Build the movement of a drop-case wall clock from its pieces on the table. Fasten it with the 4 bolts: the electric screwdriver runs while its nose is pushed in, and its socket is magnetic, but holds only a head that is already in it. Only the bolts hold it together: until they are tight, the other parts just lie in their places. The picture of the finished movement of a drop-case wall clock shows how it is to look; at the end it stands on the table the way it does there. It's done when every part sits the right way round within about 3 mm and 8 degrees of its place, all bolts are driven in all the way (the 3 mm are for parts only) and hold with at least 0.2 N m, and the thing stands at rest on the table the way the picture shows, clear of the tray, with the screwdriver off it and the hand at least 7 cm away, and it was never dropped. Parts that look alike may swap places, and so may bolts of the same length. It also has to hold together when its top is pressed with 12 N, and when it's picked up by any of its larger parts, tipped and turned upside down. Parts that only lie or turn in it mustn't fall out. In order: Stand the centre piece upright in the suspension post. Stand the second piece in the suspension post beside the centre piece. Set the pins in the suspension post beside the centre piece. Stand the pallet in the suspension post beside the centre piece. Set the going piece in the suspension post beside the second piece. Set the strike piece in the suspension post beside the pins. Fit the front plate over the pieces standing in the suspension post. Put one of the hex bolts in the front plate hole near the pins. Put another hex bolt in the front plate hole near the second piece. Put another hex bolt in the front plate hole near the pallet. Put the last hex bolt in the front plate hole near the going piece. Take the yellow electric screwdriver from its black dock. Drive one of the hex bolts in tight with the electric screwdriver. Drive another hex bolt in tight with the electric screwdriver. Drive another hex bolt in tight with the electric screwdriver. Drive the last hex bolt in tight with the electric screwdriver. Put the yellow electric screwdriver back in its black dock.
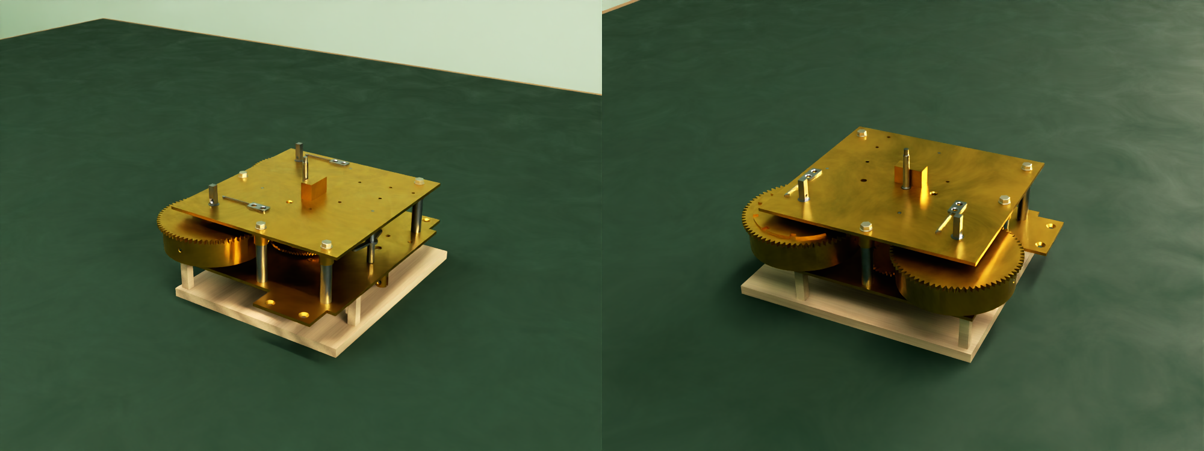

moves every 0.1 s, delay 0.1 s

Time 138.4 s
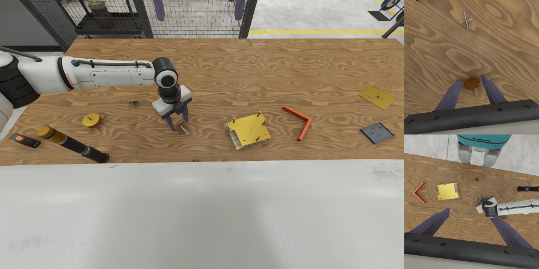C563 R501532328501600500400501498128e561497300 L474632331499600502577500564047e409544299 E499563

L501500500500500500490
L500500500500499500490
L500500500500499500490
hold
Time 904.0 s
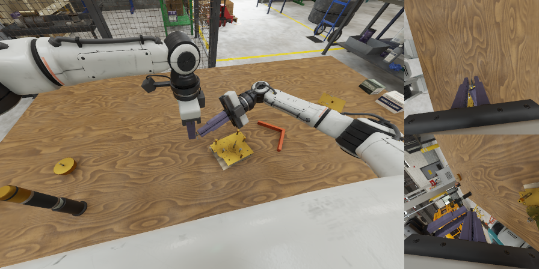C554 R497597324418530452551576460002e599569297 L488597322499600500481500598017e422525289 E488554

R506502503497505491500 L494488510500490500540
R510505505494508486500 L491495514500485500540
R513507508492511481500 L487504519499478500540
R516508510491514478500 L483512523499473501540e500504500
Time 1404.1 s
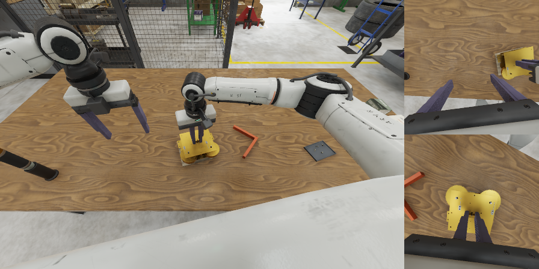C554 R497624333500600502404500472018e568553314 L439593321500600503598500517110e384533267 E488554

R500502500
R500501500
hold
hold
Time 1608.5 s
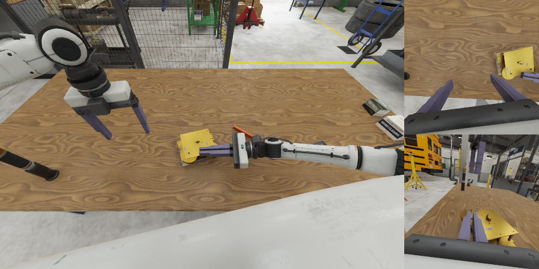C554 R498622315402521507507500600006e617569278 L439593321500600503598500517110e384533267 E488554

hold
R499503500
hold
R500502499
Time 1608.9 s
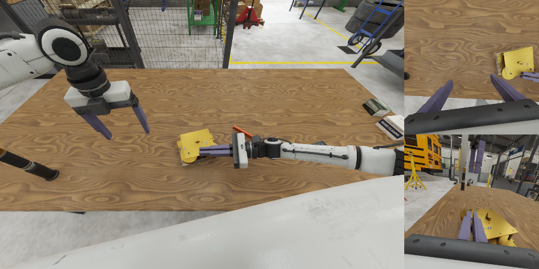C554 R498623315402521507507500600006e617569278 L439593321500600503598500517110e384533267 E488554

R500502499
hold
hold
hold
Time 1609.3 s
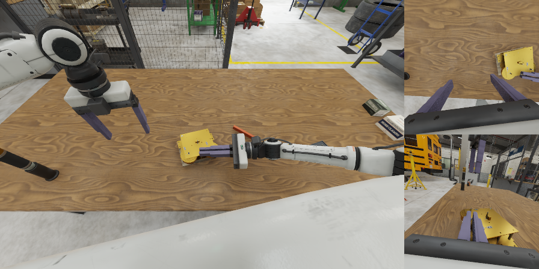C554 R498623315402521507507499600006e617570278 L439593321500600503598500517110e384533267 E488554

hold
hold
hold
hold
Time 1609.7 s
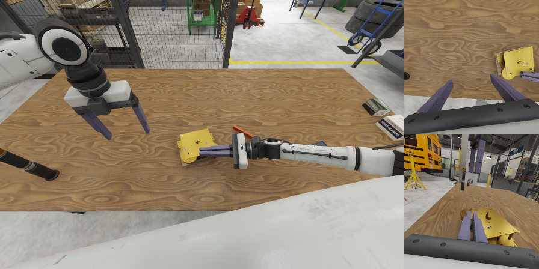C554 R498623315402521507507499600006e617570278 L439593321500600503598500517110e384533267 E488554

hold
hold
hold
hold
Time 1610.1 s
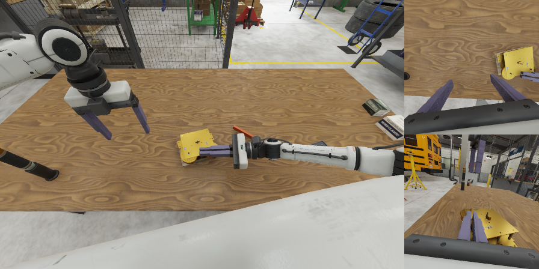C554 R498623315402521507507499600006e617570278 L439593321500600503598500517110e384533267 E488554

hold
hold
hold
hold
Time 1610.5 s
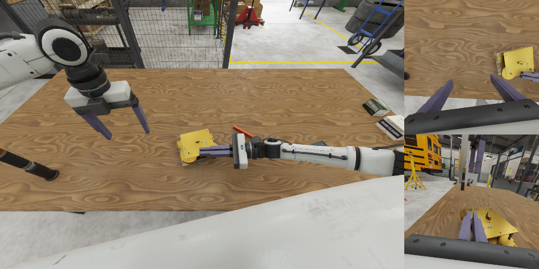C554 R498623315402521507507499600006e617570278 L439593321500600503598500517110e384533267 E488554

hold
hold
hold
hold
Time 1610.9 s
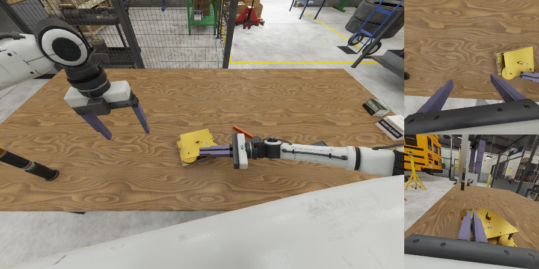C554 R498623315402521507507499600006e617570278 L439593321500600503598500517110e384533267 E488554

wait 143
R499501500500499500515
R499501500500499500506
hold
hold
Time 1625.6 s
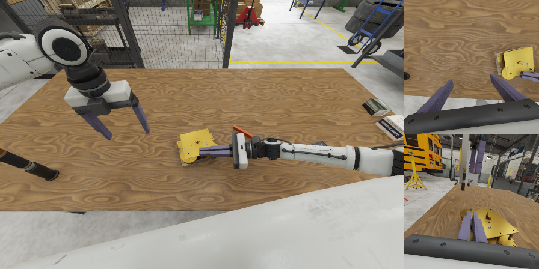C554 R498624315402521506506499600012e617570279 L439593321500600503598500517110e384533267 E488554

hold
hold
hold
hold
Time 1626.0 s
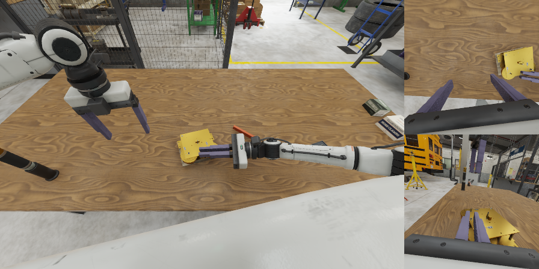C554 R498624315402521506506500600012e617570279 L439593321500600503598500517110e384533267 E488554

hold
hold
hold
hold
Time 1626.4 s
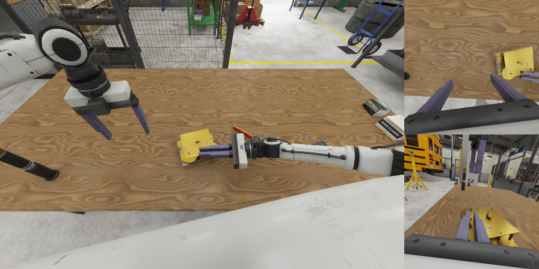C554 R498624315402521506506499600012e617570279 L439593321500600503598500517110e384533267 E488554

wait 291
R501499500
R503496499
R505493499499501499500
R510491500497501498500
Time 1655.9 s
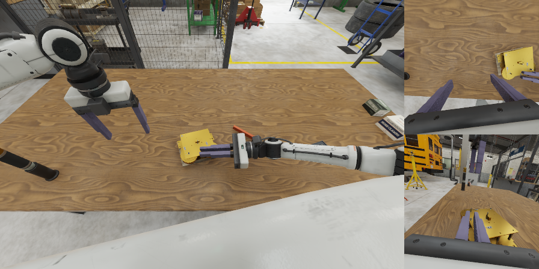C554 R499622315403521507507500600012e618568278 L439593321500600503598500517110e384533267 E488554

R517490502494502496512
R526490503491503494500
R536492503487505492500
R544497505483506489500
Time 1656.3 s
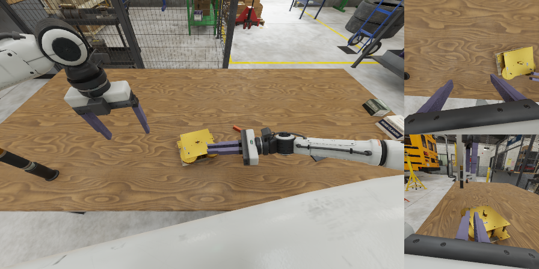C554 R510618316405531508513513598012e625556276 L439593321500600503598500517110e384533267 E488554

R549502507480508487500
R552504508479510486500
R553503506478511485500
R554504505479512485500
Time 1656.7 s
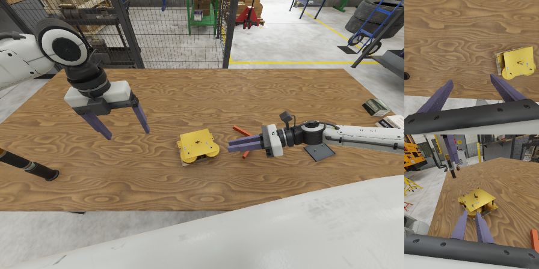C554 R532618319415553508532537587024e631543268 L439593321500600503598500517110e384533267 E488554

R555505505480514485500
R556505506481515485500
R556504508482516485500
R556504508483517485500
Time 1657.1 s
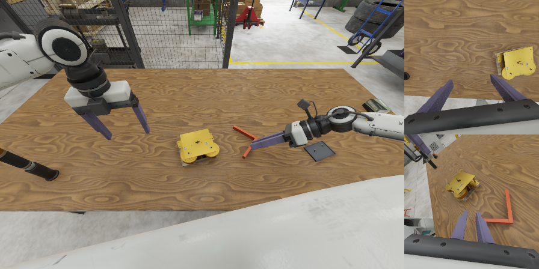C554 R556619322431572508559549564024e635537260 L439593321500600503598500517110e384533267 E488554

R555504508484518485500
R555505507485519485500
R555505506487520485500
R556504506488521484500
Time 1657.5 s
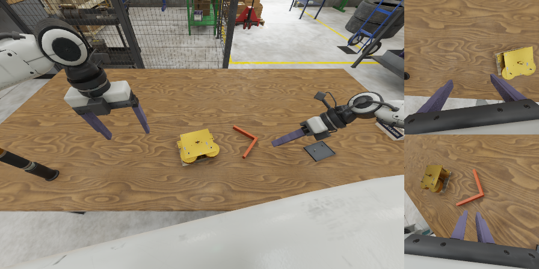C554 R579621325451587507584544533024e636535256 L439593321500600503598500517110e384533267 E488554

R557504507489521484500
R557506507491521485500
R557508507492522485500
R556511507493522485500
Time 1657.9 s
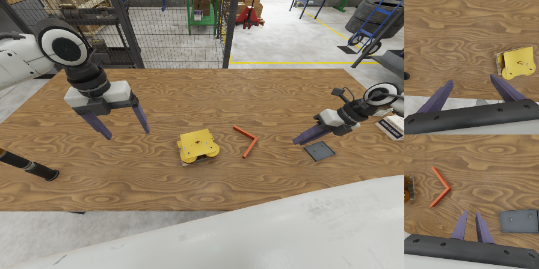C554 R604623329475597505597526497024e636534256 L439593321500600503598500517110e384533267 E488554

R553513507495521485500
R546515504497518487500
R536516503498515489500
R526516503498511491500
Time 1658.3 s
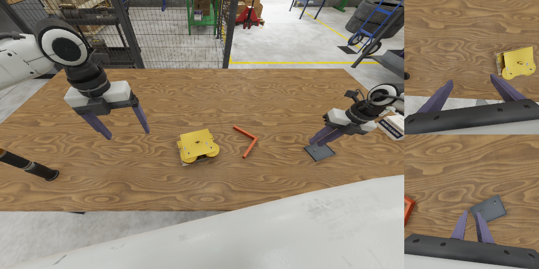C554 R624630332495600504595506469024e635536259 L439593321500600503598500517110e384533267 E488554

R518514502499507494500
R509511501500504497500
R503508500
R501505500
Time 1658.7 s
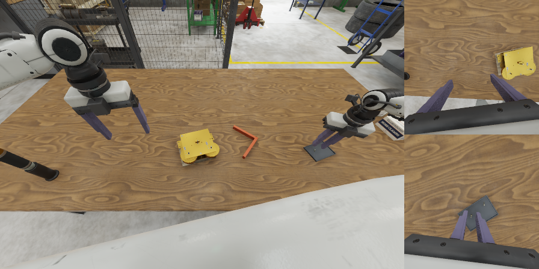C554 R629635333500600503592501462024e634538262 L439593321500600503598500517110e384533267 E488554

hold
hold
hold
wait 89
R500502500
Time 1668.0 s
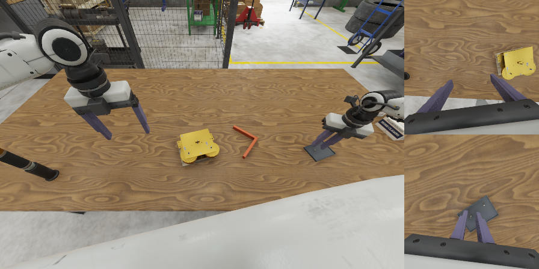C554 R629636333500600503592501462024e634538262 L439593321500600503598500517110e384533267 E488554

R500505500500500500486
R499509500
R499510500
R500510500
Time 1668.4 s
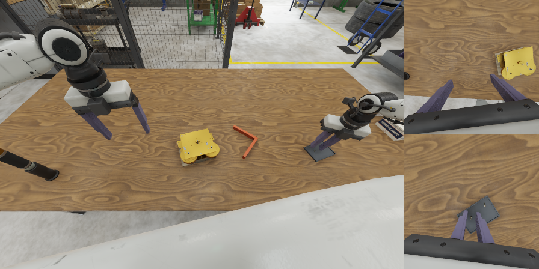C554 R629639333500600503593501462018e634539263 L439593321500600503598500517110e384533267 E488554

R501509499
R501506499
hold
hold
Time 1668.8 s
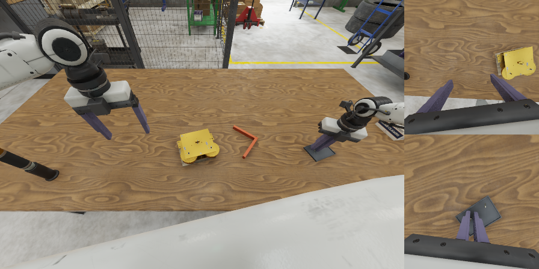C554 R629641333500600503592501462010e633539264 L439593321500600503598500517110e384533267 E488554

R499501500500500500490
hold
hold
hold
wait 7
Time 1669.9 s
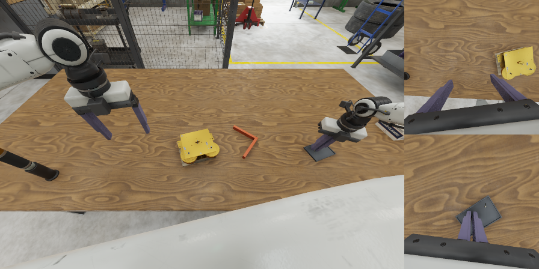C554 R629641333501600503592500462006e633539264 L439593321500600503598500517110e384533267 E488554

hold
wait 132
R500499500
R499496500
R497493501
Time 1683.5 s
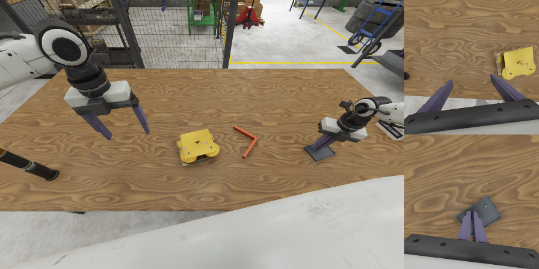C554 R629641333500600503593501462006e633539263 L439593321500600503598500517110e384533267 E488554

R493491501501497502500
R486489502501493504500
R477488504501490507500
R467489506502486510500
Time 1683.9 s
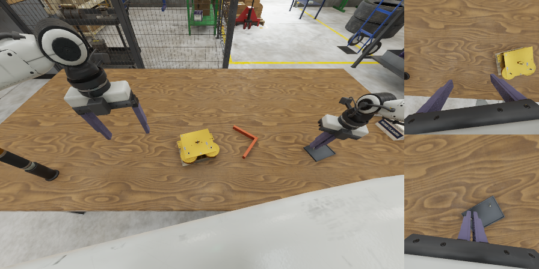C554 R622636333494600504595507471006e634538262 L439593321500600503598500517110e384533267 E488554

R457491508503482512500
R451492508505480514500
R447494506506479515500
R446494504507478515500
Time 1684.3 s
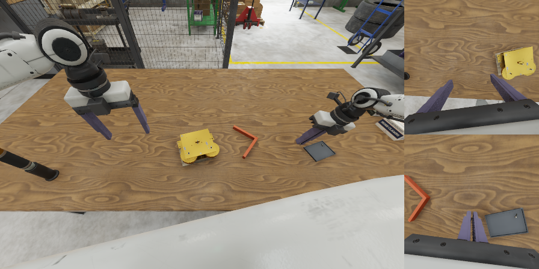C554 R602632336473596506596527501006e633539264 L439593321500600503598500517110e384533267 E488554

R446491504508479515500
R446490505510479516500
R447491505511480516500
R446492505512480515500
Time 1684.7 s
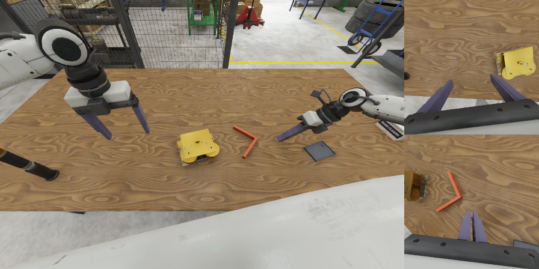C554 R579628337450586507582545535006e632541267 L439593321500600503598500517110e384533267 E488554

R446491506514481515500
R447491505515482515500
R448491505516483515500e493510513
R448492506516484514500
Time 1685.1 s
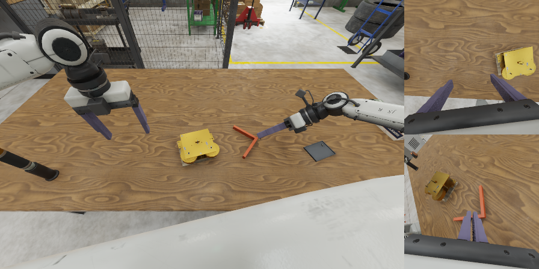C554 R556624338430571507557549566006e629545272 L439593321500600503598500517110e384533267 E488554

R449491508518485514500
R450491507519486515500
R450491506520487515500
R450492505520488515500
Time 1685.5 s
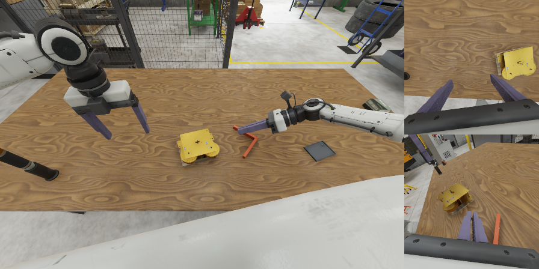C554 R535621341415552508531537588006e624554278 L439593321500600503598500517110e384533267 E488554

R449492504521490514500
R452493505521492514500
R456494505519493513500
R463497505516494510500
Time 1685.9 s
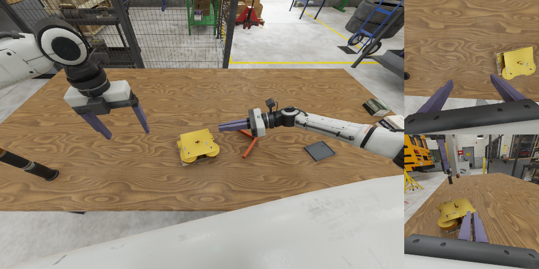C554 R514618343405530508512513598006e615568283 L439593321500600503598500517110e384533267 E488554

R472500504512496508500
R481503502508497506500
R489505501505499503500
R495506500
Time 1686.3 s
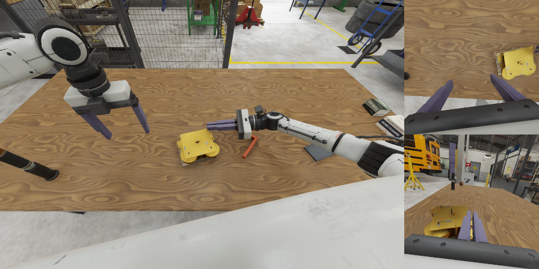C554 R505620344402521507507500600006e608576284 L439593321500600503598500517110e384533267 E488554

R498506500501500500500
R500504501
hold
hold
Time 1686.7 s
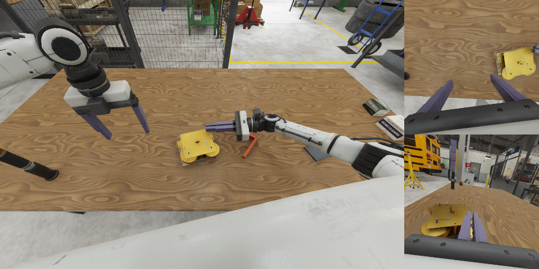C554 R505621344402521507507499600006e607577285 L439593321500600503598500517110e384533267 E488554

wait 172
R500501501500500501500
hold
R500502501
R500502500
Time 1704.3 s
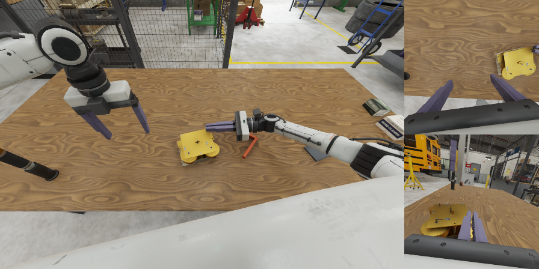C554 R505622345402520507507499600006e606577285 L439593321500600503598500517110e384533267 E488554

R500502499
R500502500
R500503501e498498503
R499502500
